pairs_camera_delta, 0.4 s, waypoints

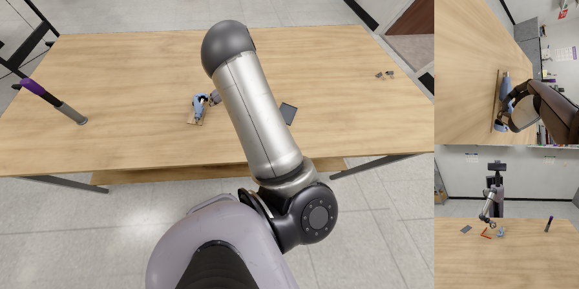R -6 -185 651, -24 5 97, -84 49 -24, 0, tips 15 34 90, 16 45 91, 5 37 58, -8 34 52. Base. Head -24 64. Camera 558, 0 -44 -90

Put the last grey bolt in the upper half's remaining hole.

position x=-53 y=-3 z=-2 rotation rx=+2.8 ry=-8.8 rz=-11.0 thumb thumb_x=+0 thumb_y=+1 thumb_z=+0 index index_x=+0 index_y=-2 index_z=-1 middle middle_x=+0 middle_y=+0 middle_z=+0 ring ring_x=+0 ring_y=+0 ring_z=+0 | base forward=+0 left=+0 turn_left=+0.0 | head pan=+0.1 tilt=+0.0
